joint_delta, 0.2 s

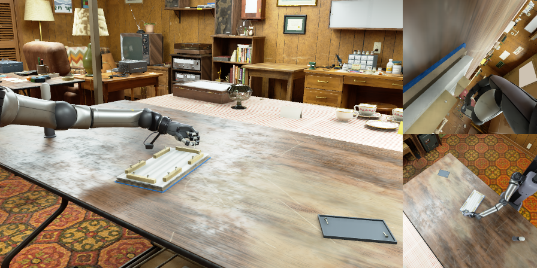R joints 70 -10 -104 44 38 -44 1, 612 -457 43, -41 -86 -32, 91 -41 -7, 0, tips 15 34 90, 16 45 91, 6 36 59, -8 34 53. Torso joints 642. Base. Camera -502 -1013 438, 87 42 -27, 43 -90 1

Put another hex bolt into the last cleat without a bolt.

R499502499495499498504500t500501499i500498499m500500500r500500500
